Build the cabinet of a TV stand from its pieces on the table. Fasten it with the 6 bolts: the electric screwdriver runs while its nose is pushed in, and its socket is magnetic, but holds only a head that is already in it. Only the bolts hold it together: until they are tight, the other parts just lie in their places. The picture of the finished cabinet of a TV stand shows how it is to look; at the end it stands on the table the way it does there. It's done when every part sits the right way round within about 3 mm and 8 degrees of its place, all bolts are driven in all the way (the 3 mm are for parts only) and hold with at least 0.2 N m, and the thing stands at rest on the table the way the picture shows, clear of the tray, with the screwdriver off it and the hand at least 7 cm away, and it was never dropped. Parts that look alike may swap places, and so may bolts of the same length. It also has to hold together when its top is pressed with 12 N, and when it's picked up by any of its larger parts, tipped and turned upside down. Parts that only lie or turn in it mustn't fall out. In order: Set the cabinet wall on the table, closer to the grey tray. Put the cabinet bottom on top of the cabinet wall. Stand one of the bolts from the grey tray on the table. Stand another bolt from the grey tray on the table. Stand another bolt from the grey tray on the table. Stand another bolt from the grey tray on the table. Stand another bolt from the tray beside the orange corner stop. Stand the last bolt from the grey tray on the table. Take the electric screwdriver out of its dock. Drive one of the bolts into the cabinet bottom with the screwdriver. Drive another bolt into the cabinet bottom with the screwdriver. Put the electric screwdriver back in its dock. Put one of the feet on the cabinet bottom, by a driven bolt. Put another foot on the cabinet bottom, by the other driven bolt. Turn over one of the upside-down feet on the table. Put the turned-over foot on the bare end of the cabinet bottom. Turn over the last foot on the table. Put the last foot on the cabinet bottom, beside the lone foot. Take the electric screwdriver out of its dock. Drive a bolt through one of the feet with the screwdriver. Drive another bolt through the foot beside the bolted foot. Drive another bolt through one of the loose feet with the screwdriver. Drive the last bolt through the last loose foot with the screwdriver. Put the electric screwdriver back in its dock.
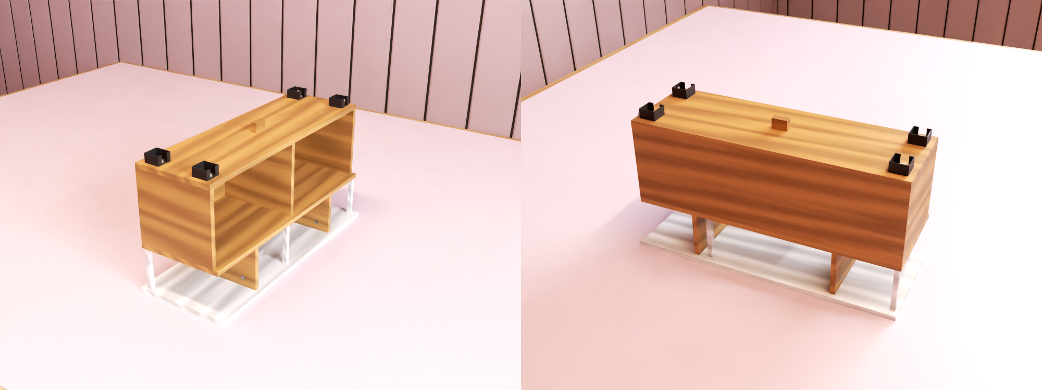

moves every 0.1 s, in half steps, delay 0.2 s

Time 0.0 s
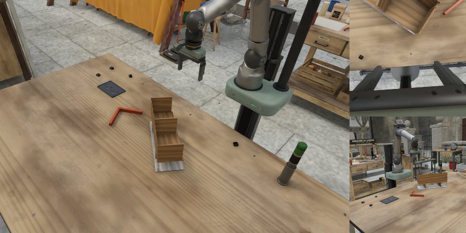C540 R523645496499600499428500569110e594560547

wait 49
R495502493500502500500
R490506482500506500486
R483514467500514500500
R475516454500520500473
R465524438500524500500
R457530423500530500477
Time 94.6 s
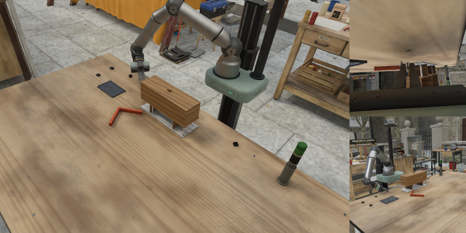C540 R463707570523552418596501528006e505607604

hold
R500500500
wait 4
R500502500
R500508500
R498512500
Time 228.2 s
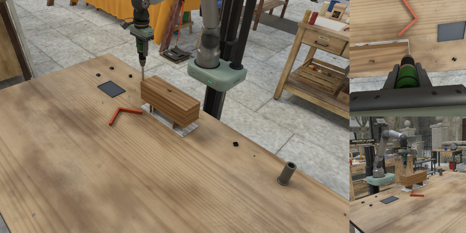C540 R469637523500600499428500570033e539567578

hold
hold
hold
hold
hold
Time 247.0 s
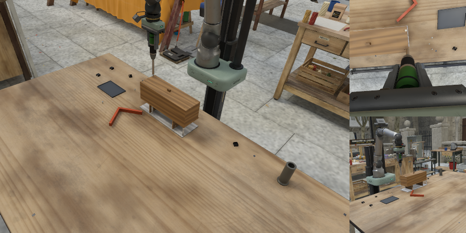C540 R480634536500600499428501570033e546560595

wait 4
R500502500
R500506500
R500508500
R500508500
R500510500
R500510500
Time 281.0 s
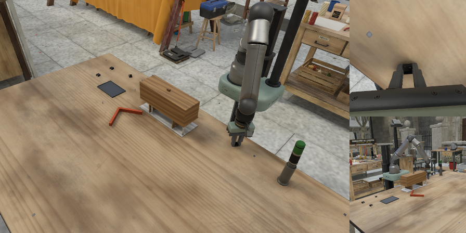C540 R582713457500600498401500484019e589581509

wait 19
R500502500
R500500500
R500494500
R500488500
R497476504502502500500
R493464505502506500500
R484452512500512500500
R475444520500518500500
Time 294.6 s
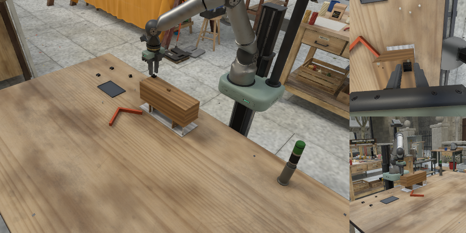C540 R480668534499600501570500572025e562572542

R456526566500514500500
R452540576500516500500
R450548577500518500503
R452552578500516500500
R452554578500516502500
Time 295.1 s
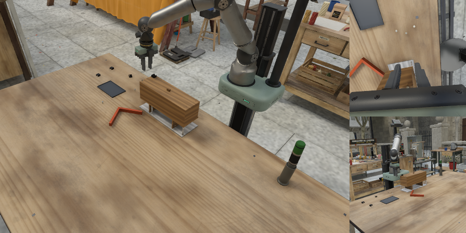C540 R469672551500600501578500562029e552577545

R452552578500516502500
R450552577502516500500
R450554577502518500500
R452554578500518502505
R455552572500516502500
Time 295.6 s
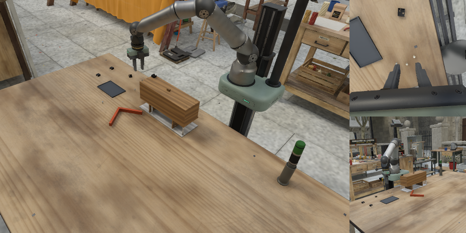C540 R456687573500600501587499549032e535591552

R458554566500514500500
R466548554500512500497
R473538545500508502500
R482528528500506502500
R490518515
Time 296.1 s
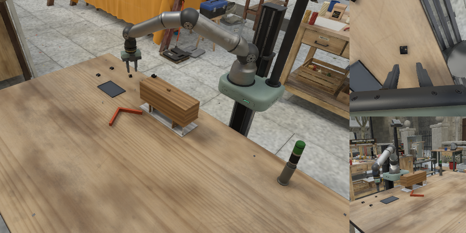C540 R444701592501600501593499536034e521608563

R495508505
hold
hold
hold
R500500500
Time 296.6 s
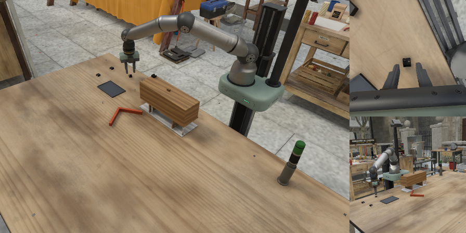C540 R441706596500600501594500533034e519613566

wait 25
R500502500
R500514500
R498536500
R496542501
R498526502
hold
hold
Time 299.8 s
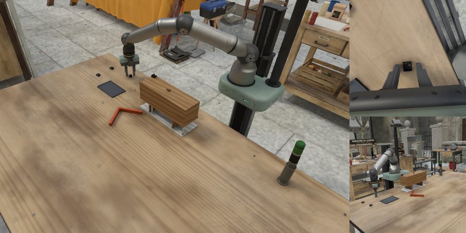C540 R440712596500600501594500533034e517616566

R500500500500502500500
hold
hold
hold
hold
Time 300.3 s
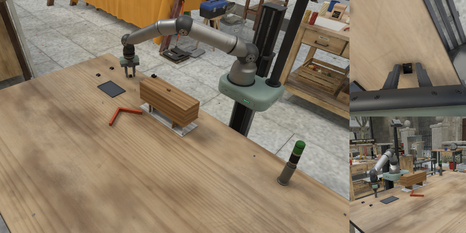C540 R440713596500600501595500532034e517617566

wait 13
R500502500502498500500
R500506500
hold
R500506500
R500508500
R500508500500500500497
hold
R500506500500500500497
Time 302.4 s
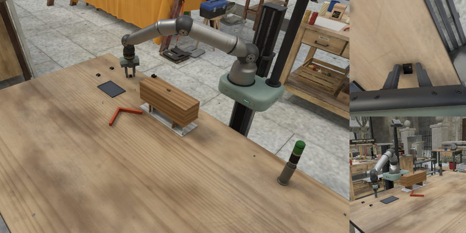C540 R440713596499600502594500533033e517617566

hold
R500506500500500500497
hold
R500506500500500500497
hold
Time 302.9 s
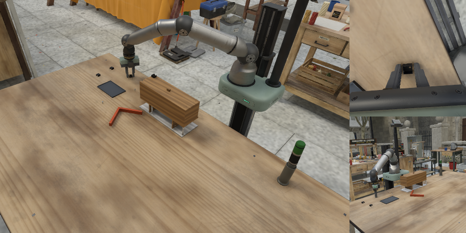C540 R440713596499600502594500533026e517617566

R500506500500500500497
hold
R500504500500500500497
hold
R500504500500500500497
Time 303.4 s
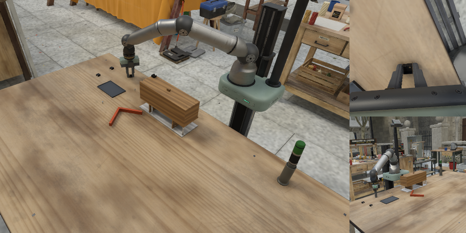C540 R440713596499600502594500533021e517617566

hold
R500506500
hold
hold
R500504500
hold
hold
hold
hold
R500506500
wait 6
Re503492523
hold
hold
hold
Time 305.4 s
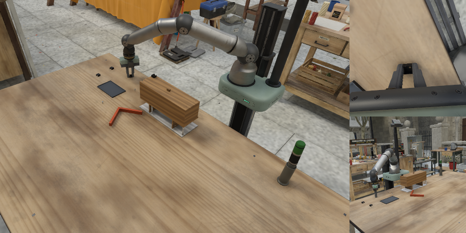C540 R440713596499600501594500533019e517616568

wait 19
R500504500
hold
R500500500500502500500
R500492500
R500482498
R503470494
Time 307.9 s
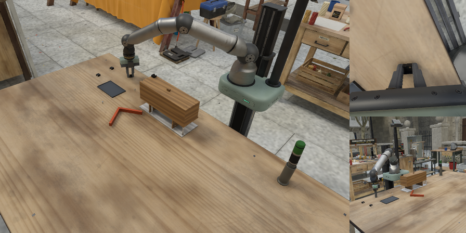C540 R440713596500600501595500533019e518616569

R504462488500498500500
R510454475500494500500
R516450460500492500500
R520446444500490500500
R524446433500488498500
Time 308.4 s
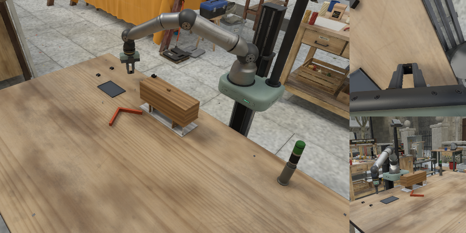C540 R442703592499600501594500535019e520609567

R530450424500486498500
R532452418500486500500
R533452416500486500500
R532452418500484498500
R532454418500484498500
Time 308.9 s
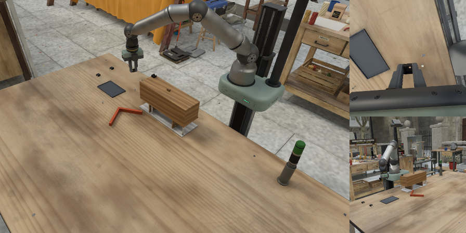C540 R450689572499600502589500546019e530595556

R535452416500486500500
R533452416500486500500
R531452418500484500500
R531456418500484498500
R532458420500486498500
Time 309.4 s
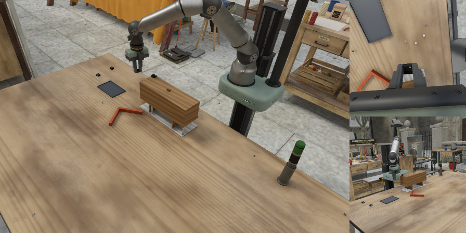C540 R458677550499600502582500558019e542584547

R530464424500486500500
R529472427498488500500
R523482441498490500500
R517492456500492500500
R512496472500494500500
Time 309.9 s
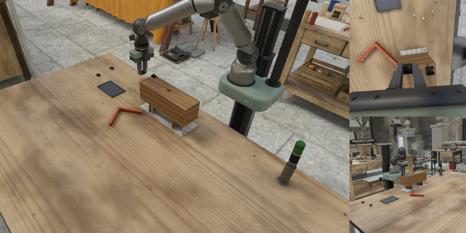C540 R468665527499600501572500569019e552579541

R507500483
hold
R500502498
hold
hold
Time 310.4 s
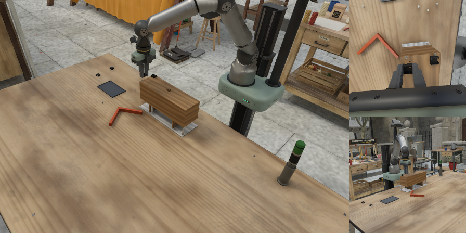C540 R470665521499600501570500572019e554578539

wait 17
R500512500500498500500
R500530500
R500540500
R500528500
hold
hold
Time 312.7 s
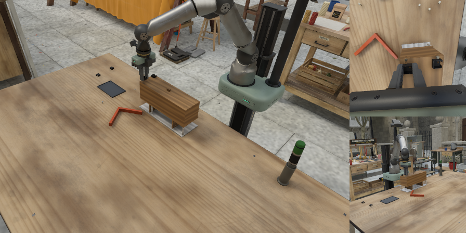C540 R470670521499600501569500572019e553579538

R500500500
hold
R500502500
R500506500
hold
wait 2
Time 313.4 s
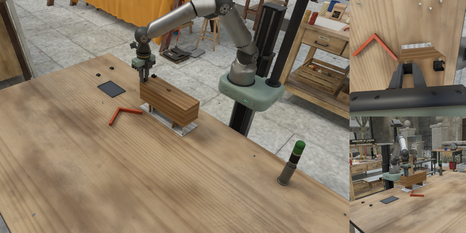C540 R470672521499600501569500572019e552580538

hold
hold
R500500500500500500506
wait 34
R500498500
R500496500
R500492500
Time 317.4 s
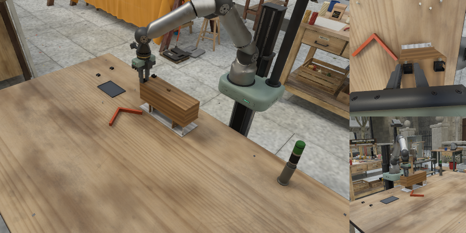C540 R470672521499600501569500572025e552580538

R500488498
R500482500
R500478500
R500478500
R498480500
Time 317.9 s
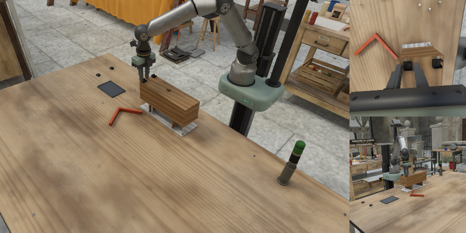C540 R470669521499600501569500572025e553579538

R500482500
R500486500
R500492500
hold
hold
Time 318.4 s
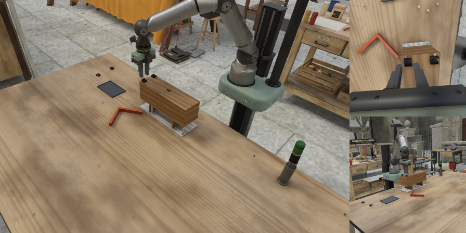C540 R470664521499600501569500572025e554578539

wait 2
R500500500 B500497500
B500489500
B501479500
B501470500
B500462500
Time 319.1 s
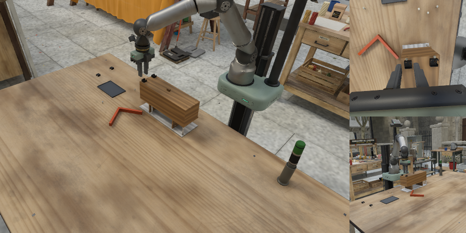C540 R468664523499600501569500572025e553578540

B500454500
B500447500
B500441500
B500438500
B501435500
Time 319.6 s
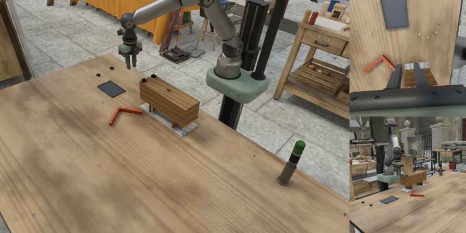C540 R452664538499600501569500572025e537578556

B501434500
B500434500
B500435500
B500438500
B500442500
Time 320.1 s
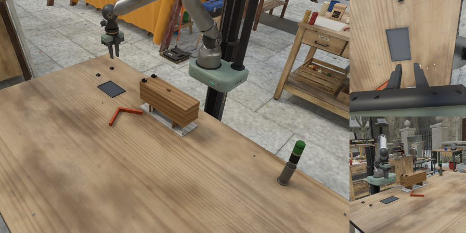C540 R426664564499600501569500572025e511578582

B501448500
B501454500
B500462500
B500470500
B500479500
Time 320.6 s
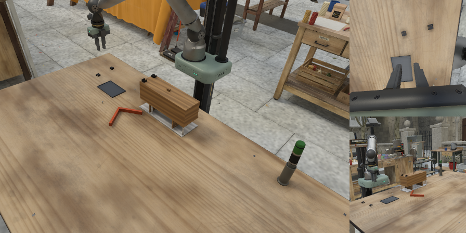C540 R402664587499600501569500572025e488578604

B500489500
hold
hold
hold
hold
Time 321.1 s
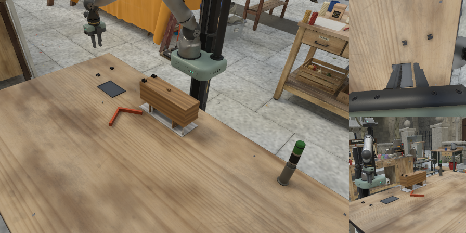C540 R397664593499600501569500572025e481578611

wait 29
R500502500
R498510500497498495500
R496522499491498491505
R494536501486496486500
R494550501481494479500
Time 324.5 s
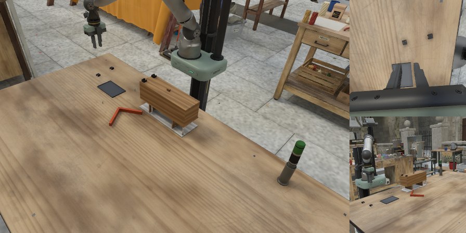C540 R397665593500600500569500573025e480578611

R490566501474492472500
R488576502471492467503
R487582504467492463500
R487584504467490461500
R489582504471492465500
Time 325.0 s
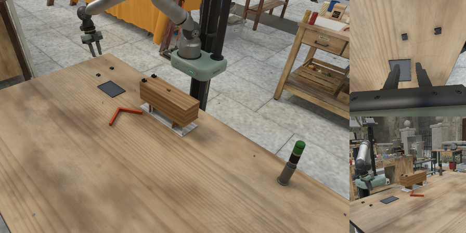C540 R394680593523595481564500577033e464591616

R491572503476494470500
R493558503481494475500
R495546503487496482504
R498530502491498491500
R498516502497500495497
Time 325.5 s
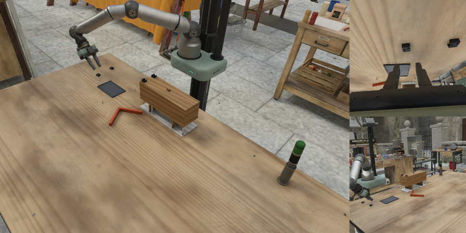C540 R391701594553576462558500581033e443623625

hold
R500502500500500500500
hold
hold
hold
hold
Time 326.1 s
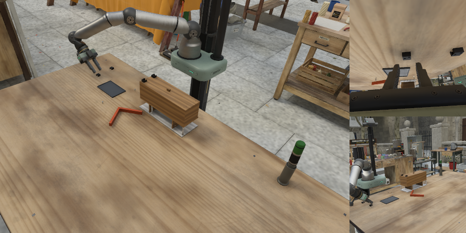C540 R391705594557572460557500582034e441631627

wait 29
R500506500
R500524500
R498536500
R498528500
R500512500500502500500
hold
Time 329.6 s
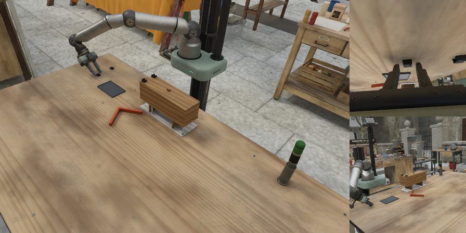C540 R391711594557572460557500582034e440634627

hold
hold
R500500500500500500466
hold
hold
R500500500
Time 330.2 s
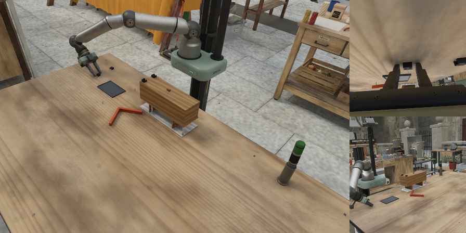C540 R391711594557572459558500581019e440635627

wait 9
R500498500
R500494500500498502500
R500492500503498507500
R500492500506500511500
R500490498511500518500
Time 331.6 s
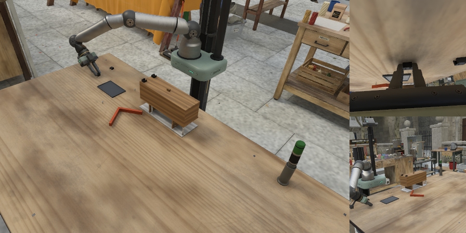C540 R391711595556572460558501582018e440634627

R500490500519500525500
R502494500525500534500
R502496500530500541500
R502496500534500545500
R500496500535500548500
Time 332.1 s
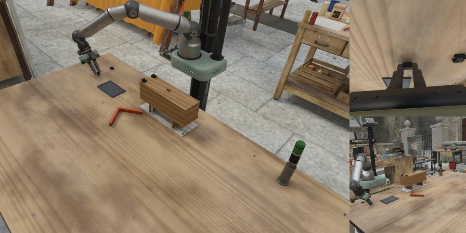C540 R391709594540587471557501582018e447616621

R500498500537500548500
R500502500537500548500
R500502500537500550500
R498502500537500550500
R500504498535500548500
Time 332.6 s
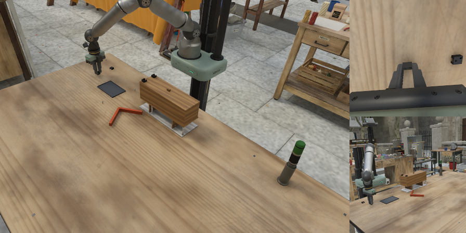C540 R391708594497600503557500582018e465597603

R500506500536500546500
R500506500532500543500
R498506498527500538500
R498504498522500530500
R500504498515500520500
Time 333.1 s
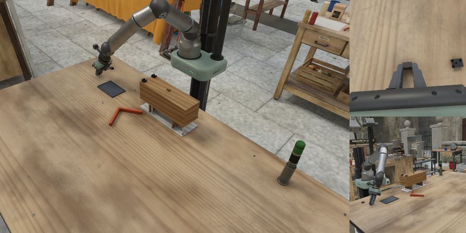C540 R392709594455583532557499582018e487603574

R500504500508500511500
R500504500505500505500
hold
R500502500
hold
